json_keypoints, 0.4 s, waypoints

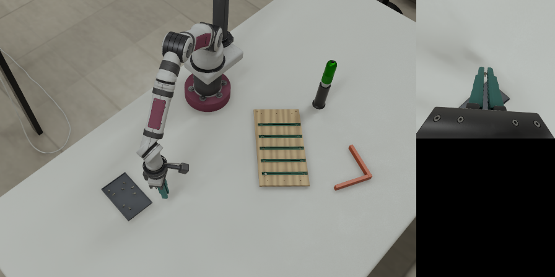R 219 -404 57, 8 5 -100, 58 -81 1, 6. Camera 769 -769 1345, -39 39 -83, 71 71 0
{"arm": {"points": [209.0, -410.4, 176.7, 211.5, -393.6, 57.2, 226.8, -414.9, 57.4]}}

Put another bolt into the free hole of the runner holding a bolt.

{"arm": {"points": [244.2, -383.1, 173.8, 243.4, -353.7, 57.0, 262.4, -360.0, 57.1]}}
